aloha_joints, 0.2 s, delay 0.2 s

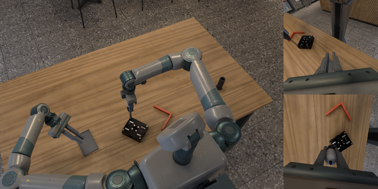R joints 93 18 -95 106 91 -85 8, 533 -1 183, 0 0 -100, -99 16 0, 35. L joints 72 62 -77 97 -56 97 -99, 464 322 182, -49 -47 -73, -71 71 2, 15. Torso joints 697. Base. Camera -162 278 1403, 50 -26 -83, -45 -90 1
[1.259, 1.080, -1.343, 1.686, -0.986, 1.694, -1.724, 0.12, 1.617, 0.307, -1.651, 1.854, 1.594, -1.491, 0.136, 0.27, 0.697, 0.000, 0.000, 0.000]

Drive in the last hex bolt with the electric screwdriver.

[1.260, 1.079, -1.343, 1.684, -0.985, 1.695, -1.725, 0.12, 1.609, 0.312, -1.654, 1.860, 1.584, -1.482, 0.138, 0.19, 0.697, 0.000, 0.000, 0.000]
